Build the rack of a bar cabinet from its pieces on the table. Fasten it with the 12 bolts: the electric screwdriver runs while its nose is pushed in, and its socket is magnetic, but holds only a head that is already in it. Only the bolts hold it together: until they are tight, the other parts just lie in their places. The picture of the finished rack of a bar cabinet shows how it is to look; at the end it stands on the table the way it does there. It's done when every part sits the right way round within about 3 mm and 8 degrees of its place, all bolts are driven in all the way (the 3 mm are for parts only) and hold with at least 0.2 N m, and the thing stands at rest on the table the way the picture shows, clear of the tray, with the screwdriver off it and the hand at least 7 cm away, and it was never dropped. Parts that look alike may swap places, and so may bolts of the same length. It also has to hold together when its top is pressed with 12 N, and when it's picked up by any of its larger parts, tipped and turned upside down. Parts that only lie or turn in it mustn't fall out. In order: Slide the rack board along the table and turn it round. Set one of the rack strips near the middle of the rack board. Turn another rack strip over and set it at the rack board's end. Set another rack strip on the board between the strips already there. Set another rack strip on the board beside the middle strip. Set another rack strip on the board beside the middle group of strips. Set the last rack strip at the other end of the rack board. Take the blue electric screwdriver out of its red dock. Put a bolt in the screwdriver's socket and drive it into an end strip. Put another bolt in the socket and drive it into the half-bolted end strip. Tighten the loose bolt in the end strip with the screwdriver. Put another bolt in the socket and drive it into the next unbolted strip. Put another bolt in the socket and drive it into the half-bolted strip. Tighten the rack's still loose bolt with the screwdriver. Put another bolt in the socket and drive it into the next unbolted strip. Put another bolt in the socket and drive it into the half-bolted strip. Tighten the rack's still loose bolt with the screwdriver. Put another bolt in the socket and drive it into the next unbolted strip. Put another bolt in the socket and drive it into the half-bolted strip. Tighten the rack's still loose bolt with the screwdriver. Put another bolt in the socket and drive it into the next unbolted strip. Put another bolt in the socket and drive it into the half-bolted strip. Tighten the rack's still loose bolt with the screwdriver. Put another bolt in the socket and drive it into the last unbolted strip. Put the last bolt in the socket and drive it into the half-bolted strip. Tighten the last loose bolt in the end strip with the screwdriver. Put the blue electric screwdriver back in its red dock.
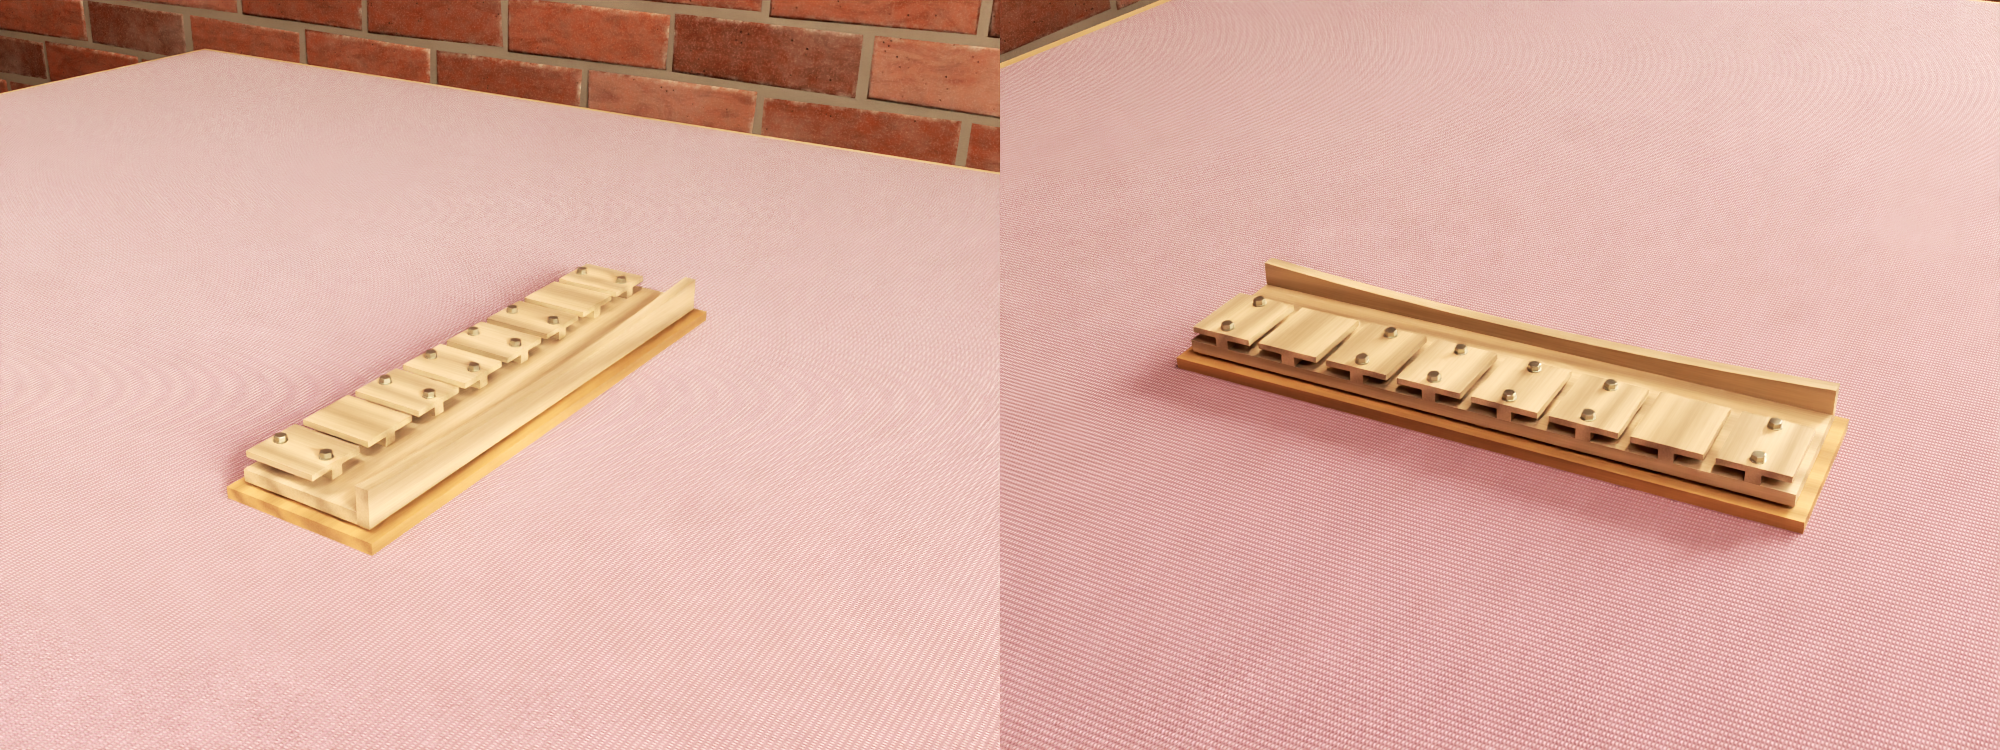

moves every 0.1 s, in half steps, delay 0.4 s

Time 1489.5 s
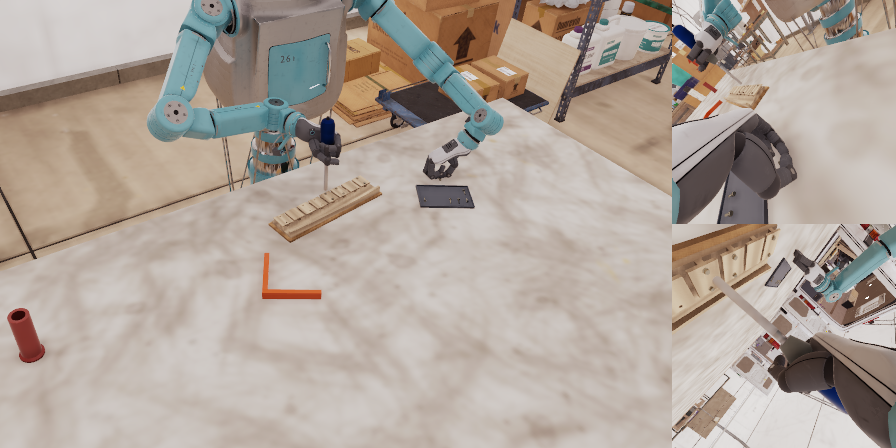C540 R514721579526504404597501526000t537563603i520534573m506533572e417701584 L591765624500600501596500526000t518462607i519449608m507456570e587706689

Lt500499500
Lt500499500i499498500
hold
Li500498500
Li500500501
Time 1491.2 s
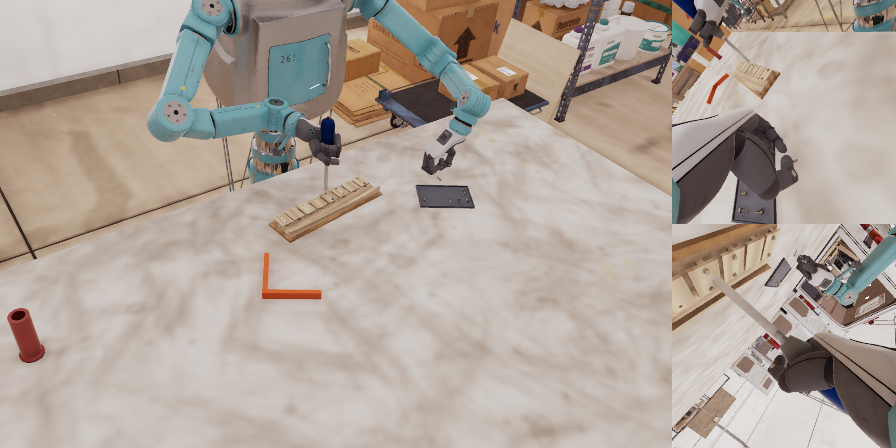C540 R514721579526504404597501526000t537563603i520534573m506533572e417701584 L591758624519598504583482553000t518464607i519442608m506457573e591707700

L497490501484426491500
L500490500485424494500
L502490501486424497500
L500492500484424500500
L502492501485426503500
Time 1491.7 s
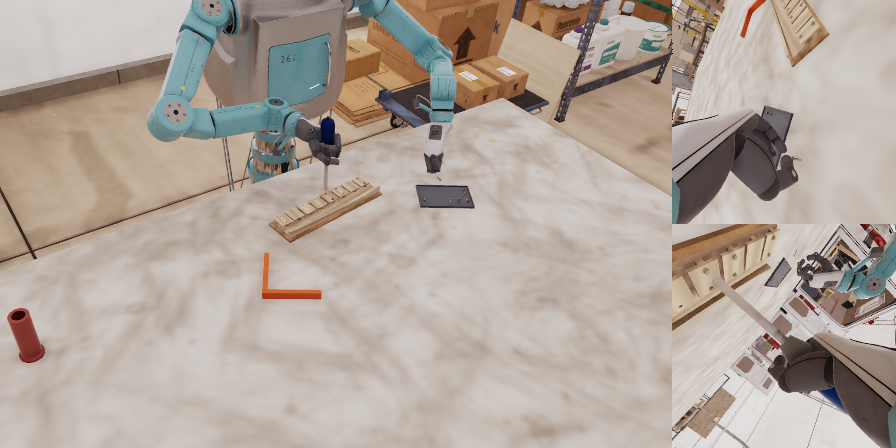C540 R514721579526504404597501526000t537563603i519534573m506533572e417701584 L590755625532594512529478593000t518464607i519442608m506457574e590711711

L502494501485426503500
L502494501486424504500
L499496502486424504500
L501498503486426504500
L500504504485426503500
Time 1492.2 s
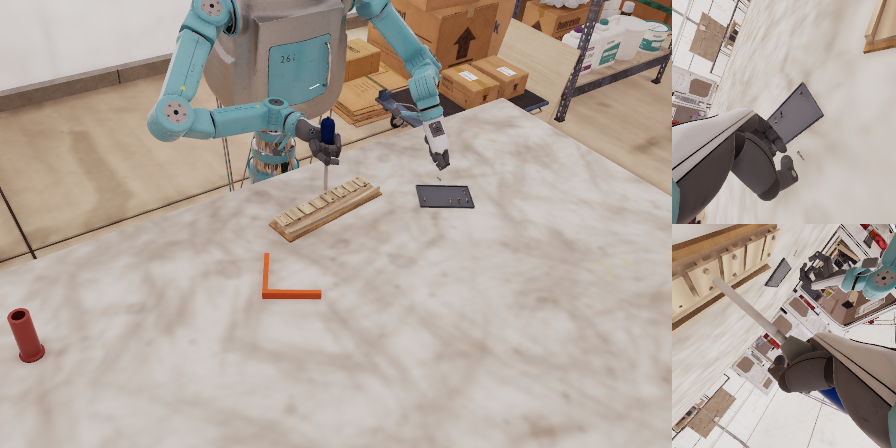C540 R514721579526504404597501526000t537563603i519534573m506533572e417701584 L590753626521596518462492592000t518464607i519442608m506457574e583719710

L499506506485426503500
L499504506485426503500
Ri503513483 L499504506486426501500
L498506503487430499500
L496504503488438500500e435514457
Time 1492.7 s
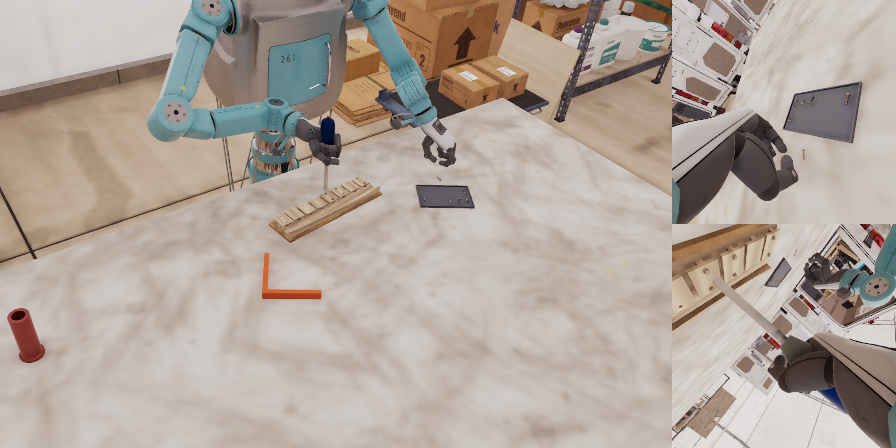C540 R514721579526504404597501526000t537563603i519534573m506533572e417701584 L590753626506599513412499547000t518464607i519442608m506457574e572726702

L498502503491450500500e425516458
L498504503496466500500e440510469
L499502502498482499500
Rm500511486 L500502500498492499500
hold
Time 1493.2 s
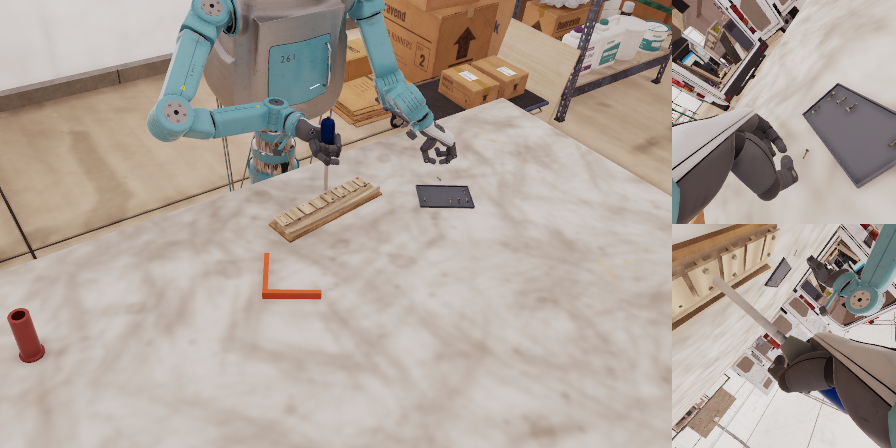C540 R514721579526504404597501526000t537563603i520534573m506533572e417701584 L589753627499600502401499486000t518464607i519442608m506457574e559730692

hold
hold
hold
hold
hold
hold
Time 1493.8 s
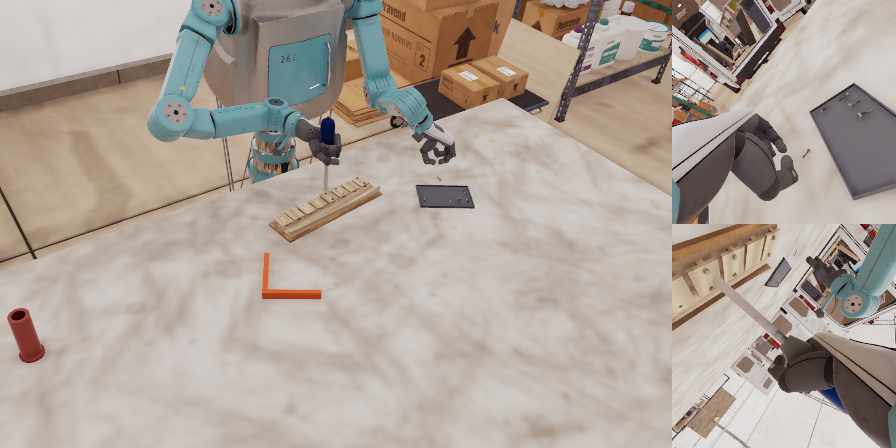C540 R514721579526504404597501526000t537563603i520534573m506533572e417701584 L589754627499600500404499473000t518464607i519442608m506457574e551731688

hold
Ri502513483
hold
hold
Rm500511485
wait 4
L500502500
L501508498500498500500
L504516497500494500500
L507524495500490500500
L511530492500488500500
L511534492500490500500
L508532493500492500500
L505524496500494500500
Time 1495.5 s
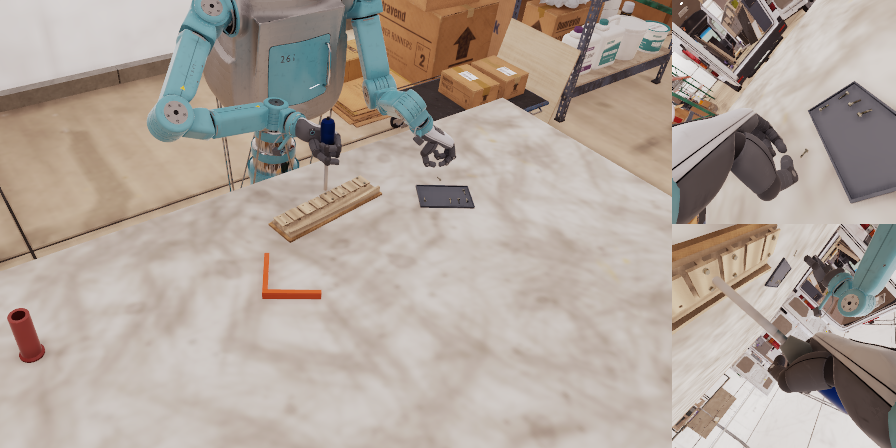C540 R514721579526504404597501526000t537563603i519534573m505533572e417701584 L590756627499600500404499471000t518464607i519442608m506457574e550731688

L503514499
L502510501
L502508501
hold
L500504500
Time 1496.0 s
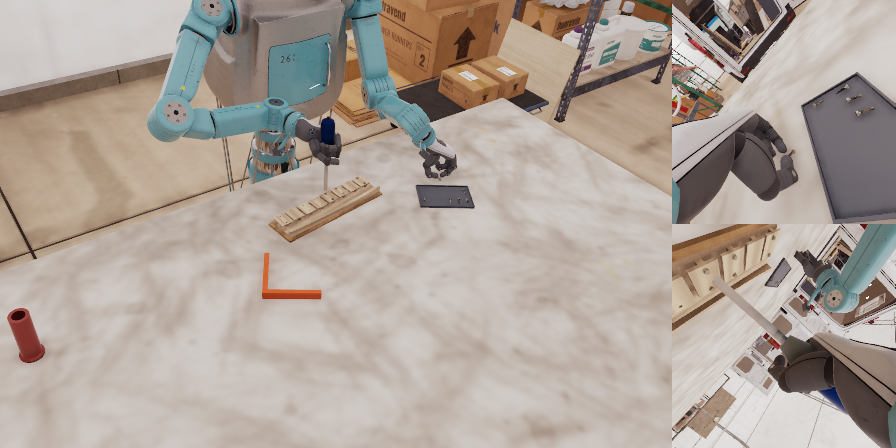C540 R514721579526504404597501526000t537563603i519534573m505533572e417701584 L592764625499600500407499463000t518464607i519442608m506457574e549731685

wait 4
Li500499501
Li499499502
Lt500497500i500503501
Rm500511484 Lt500496500i500504501
Ri503513483 Li501505500
Lt500496500i501505500
Lt500497500i501505500
